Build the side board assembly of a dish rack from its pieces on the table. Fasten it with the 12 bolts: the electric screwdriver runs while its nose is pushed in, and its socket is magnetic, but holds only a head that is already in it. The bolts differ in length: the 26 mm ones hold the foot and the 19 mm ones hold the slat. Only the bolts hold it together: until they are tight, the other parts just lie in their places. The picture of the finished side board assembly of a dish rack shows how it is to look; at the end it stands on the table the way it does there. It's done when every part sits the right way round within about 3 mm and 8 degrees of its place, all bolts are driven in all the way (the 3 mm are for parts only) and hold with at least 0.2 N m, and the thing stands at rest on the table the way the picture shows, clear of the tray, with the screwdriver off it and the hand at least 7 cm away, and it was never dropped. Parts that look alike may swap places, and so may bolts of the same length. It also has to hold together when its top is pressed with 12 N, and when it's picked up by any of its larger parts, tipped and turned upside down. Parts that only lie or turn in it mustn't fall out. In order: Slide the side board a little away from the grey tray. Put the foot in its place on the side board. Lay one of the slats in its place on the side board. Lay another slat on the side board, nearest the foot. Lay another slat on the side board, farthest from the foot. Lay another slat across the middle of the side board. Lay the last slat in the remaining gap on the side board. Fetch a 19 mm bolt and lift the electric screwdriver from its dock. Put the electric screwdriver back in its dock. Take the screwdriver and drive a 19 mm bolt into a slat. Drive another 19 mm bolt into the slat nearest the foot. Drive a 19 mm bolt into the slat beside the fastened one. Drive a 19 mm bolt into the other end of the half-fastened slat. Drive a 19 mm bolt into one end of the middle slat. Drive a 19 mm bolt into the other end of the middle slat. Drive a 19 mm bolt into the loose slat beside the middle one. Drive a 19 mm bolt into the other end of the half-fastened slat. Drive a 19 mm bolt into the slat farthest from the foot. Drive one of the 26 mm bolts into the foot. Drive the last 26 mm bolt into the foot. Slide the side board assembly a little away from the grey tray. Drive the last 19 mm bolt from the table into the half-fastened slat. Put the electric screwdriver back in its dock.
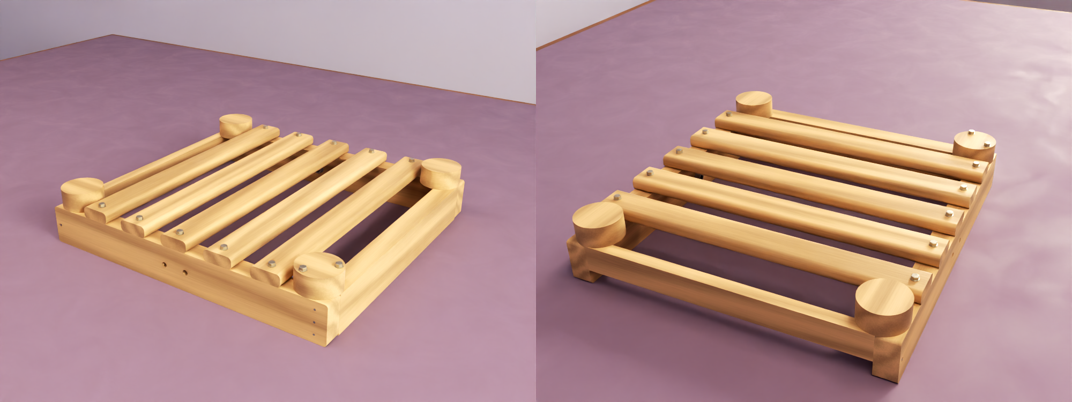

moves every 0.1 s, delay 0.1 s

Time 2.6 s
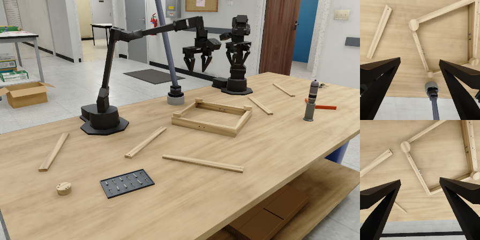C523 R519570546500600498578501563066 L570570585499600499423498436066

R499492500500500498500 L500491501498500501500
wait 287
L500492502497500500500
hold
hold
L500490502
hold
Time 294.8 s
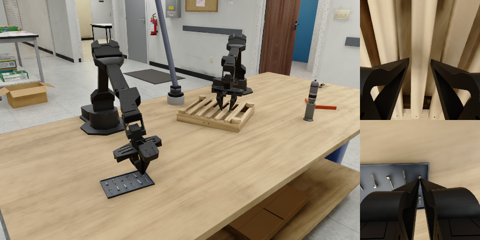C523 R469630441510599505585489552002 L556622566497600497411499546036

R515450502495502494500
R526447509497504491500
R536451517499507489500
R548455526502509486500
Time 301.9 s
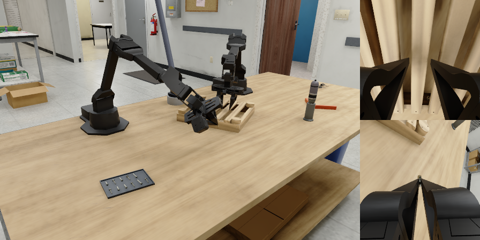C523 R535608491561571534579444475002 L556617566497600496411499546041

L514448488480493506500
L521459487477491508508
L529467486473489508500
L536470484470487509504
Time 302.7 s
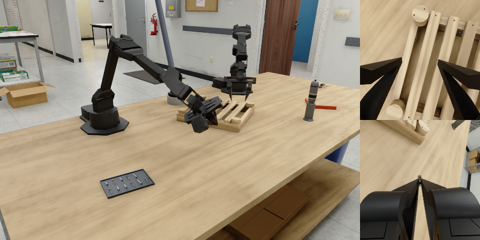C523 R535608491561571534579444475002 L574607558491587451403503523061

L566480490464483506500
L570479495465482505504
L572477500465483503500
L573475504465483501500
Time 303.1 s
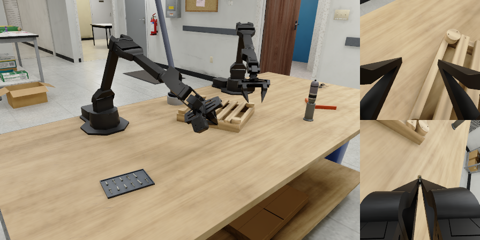C523 R535608491561571534579444475002 L595607556499566425400502502065

L575477509467483499497
L577483514470483498500
L578483519473482497500
L576483523474483496500
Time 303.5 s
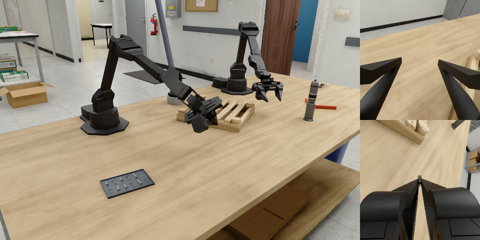C523 R535608491561571534579444475002 L621604560518536408402501481062

L573484527476483495500
L570485529477484494500
L564484527479485493500
L558484522481487493500
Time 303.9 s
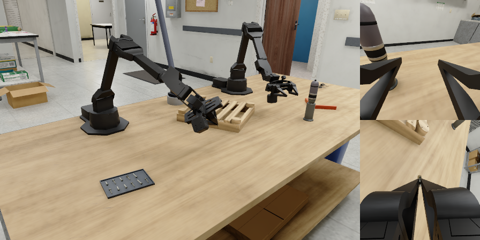C523 R535608491561571534579444475002 L641600568535514407406500465062

L547486511485490494500
L536491501490493496500
L525493492
L517493488
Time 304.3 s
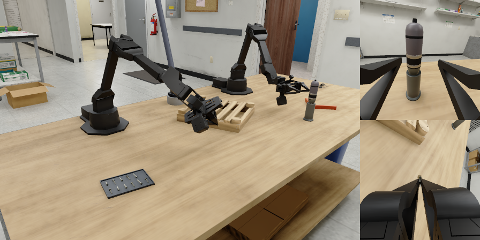C523 R535608491561571534579444475002 L654598572545499411411501455062

L511493489497499499500
hold
hold
hold
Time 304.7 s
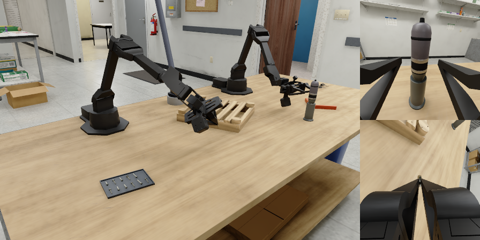C523 R535608491561571534579444475002 L657598570546498411411500454062

hold
hold
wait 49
L503494497
L505494494
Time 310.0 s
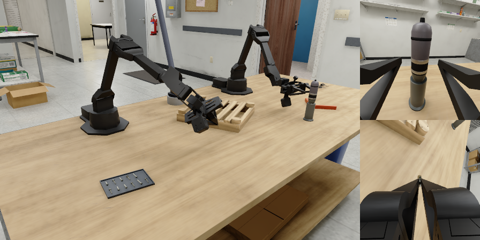C523 R536608491561571534579444475002 L657598570546498411411500454062

L508494489
L511494482
L513494480
L512494480
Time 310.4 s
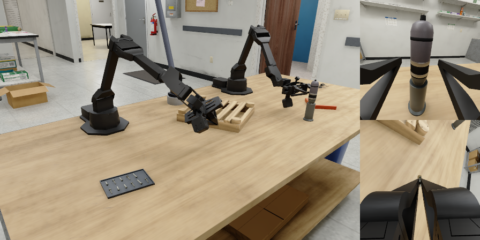C523 R536608491561571534579444475002 L659598566546498411411500454062

L509494485499500499460
L506493490499500499460
L504493494498500499460
L504492496498500499460
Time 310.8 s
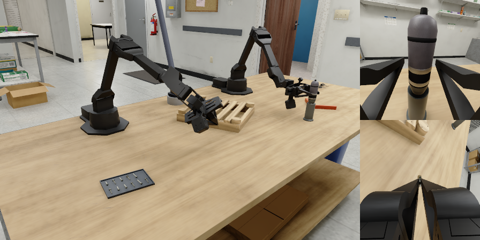C523 R536608491561571534579444475002 L661599562546498411411500454044

L503492497498500499460
L503491498498500499465
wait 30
R504486503500500496500 L502477498496499498500
R507477510502500494500 L501456498493500496500
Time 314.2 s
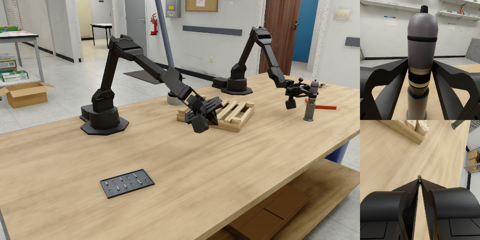C523 R536608491561571534579444475002 L661599562546498411411500454035

R513469521506501490500 L500440499492500496500
R519461534512501487500 L500428500
R524453546517502484500 L499420501
R527446554522503482500 L499420501
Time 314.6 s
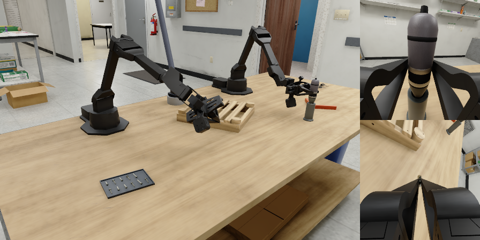C523 R539605497566564540575442468002 L661594562546498411411500454035

R529442560526503481500 L499423502
R530439563529504480500 L499423502
R529437561531505480500 L497423502
R528437558533506480500 L494422502
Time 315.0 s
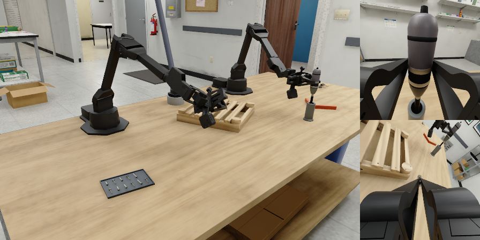C523 R549595515577538552564444447002 L661582562545498411411500455035

R527441550534508481500 L485422499491502498500
R527447542536509483500 L474423494489505500500
R526452534537511485500 L461423489487508503500
R525458526537512486500 L450424486486511506500
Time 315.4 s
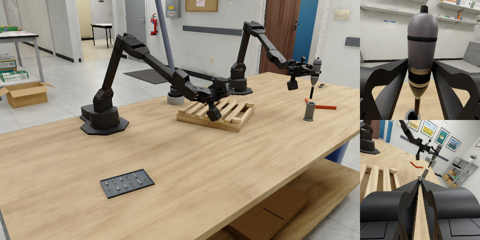C523 R558581530585504552549458424002 L657570561543497410410497457035

R524467519536514489500 L442423485486513507500
R522474514533514491500 L437422486485514508500
R518480509528513493500 L435421487485514508500
R513486504521510495500 L434422488485514508500
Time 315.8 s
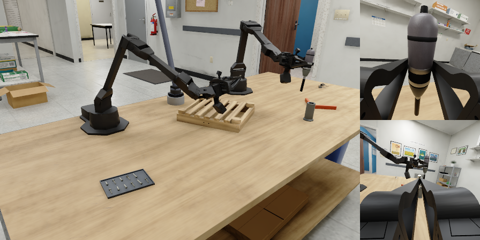C523 R566572536591477536533485407002 L641559554532494405406484470035

R508490501514507497500 L434421489486514509500
L434420491486514510500
L434426490487513510500
L434436488489513511500
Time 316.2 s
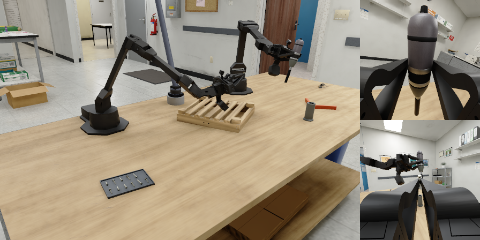C523 R568571537592470525526499403002 L622548547519491402406470485035

L437441488490513511500
L441444489491513512500
L451451492492511510500
L462460495494508507500
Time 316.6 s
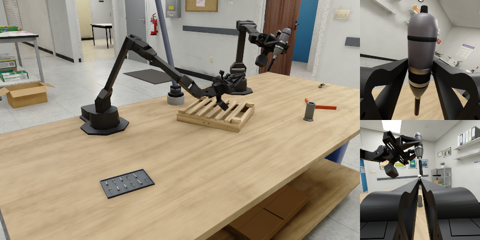C523 R568571537592470524525500403002 L603535542507486401409458500035

L474468498495505504500
L485475501496503503500
L493479502
L497482502496501501500
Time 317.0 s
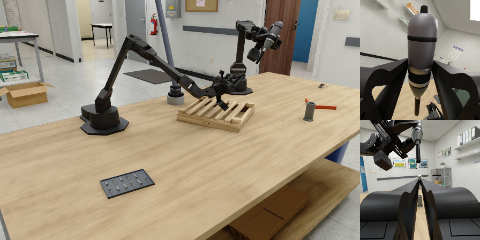C523 R568571537592470524525500403002 L595530541502485401412454506035

hold
hold
hold
hold
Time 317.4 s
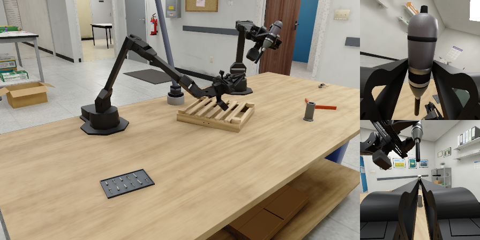C523 R568571537592470524525500403002 L595530541501485401412453506035

hold
hold
hold
hold
hold
hold
hold
hold
R500494501
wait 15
R501491503500497498500
R503488506500493497500 L498483503
R507485511499486498500
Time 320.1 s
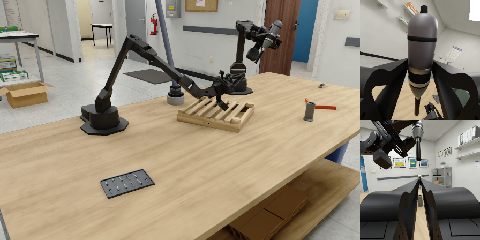C523 R569571538592471527528500404002 L595530541501485401412453506035

R511483515497479498500
R514486517495475501500 L496486503497500497500
R515490517492474504500 L493490502498500493500
R515496512489476508500 L487498500501501486500
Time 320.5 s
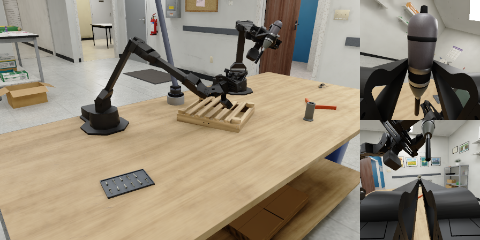C523 R573570543584474549550500414002 L595530540501485401410456506035

R515501507487479510500 L481507498503501479500
R516511500486483511500 L476515497505502473500
R517519494486486512500 L473519497505503470500
R516524491487490512500 L475519498504503474500
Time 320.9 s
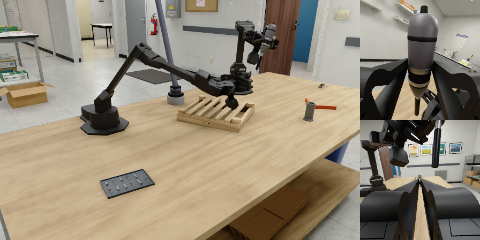C523 R578574544574493567567499426002 L589536539497492400402481505035

R514525489488493512500 L479518499502503479500
R511519489490495509500 L486515500500502487500
R507511491493497505500 L492511501499502493500
R504501494 L497505501498501497500
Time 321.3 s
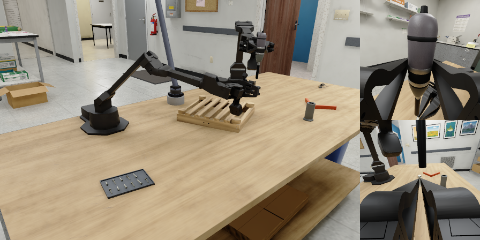C523 R582584541569510572572501431002 L583545538493497400400499507035

R502495497497499499500 L499499502
L499495502
hold
R500488499500500498500
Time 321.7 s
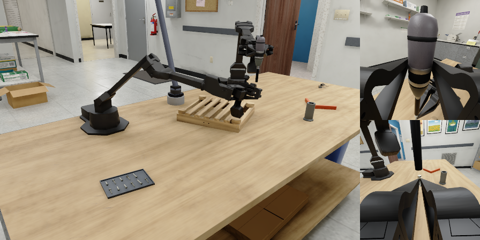C523 R582585541568512572573500431002 L583547538493498400400501507035

hold
hold
hold
hold
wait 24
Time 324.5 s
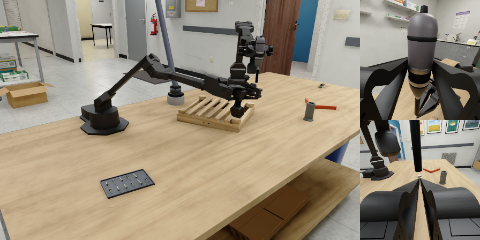C523 R582585541568512572573500431002 L583547538493498400400501507035

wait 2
R500486499 L500490502498500500500
R499483499500500497500 L499493501499500499500
R499480499500500496500 L499497500500500498500
L499500499501500499500
L499498499500500499500
L499493500498501498500
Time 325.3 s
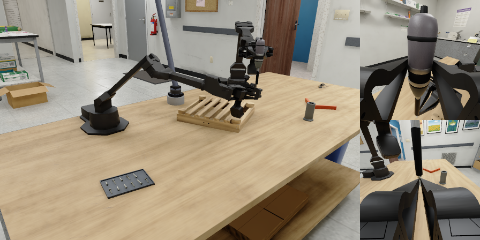C523 R582585541568512572573501431002 L583550537493500400400502507035

L499492500497501498500
L499492499497500501500
L500492499497500503500
L500492499497500500500
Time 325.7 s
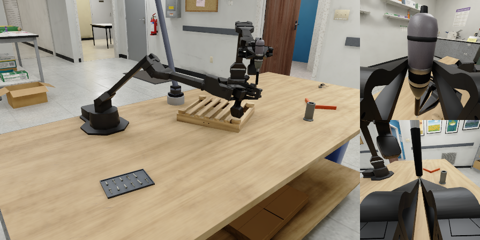C523 R582585540568512572572501431002 L583550537492500400400502508035

hold
L500489501497500501500
R498474500500500495500
R499481500500500497500 L500485503497500500500
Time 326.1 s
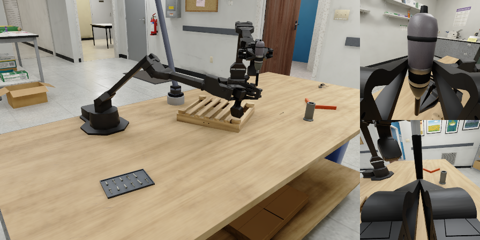C523 R582585540568512572572501431000 L583551537492501400400502508035

hold
hold
hold
hold
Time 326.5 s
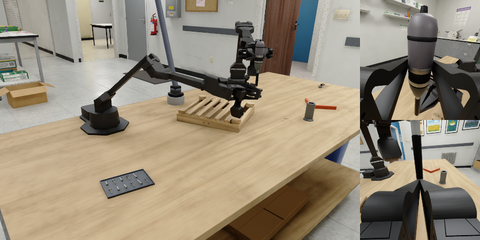C523 R582585540568512572572501431000 L583551537492501400400503508035

hold
hold
hold
L500482503496500500500
L500477504495500500500
L500472504494500500500
hold
L500471504
hold
hold
L500472504494500501500
hold
R499479500500500496500
R499477500
R499476500
R499476500500500495500
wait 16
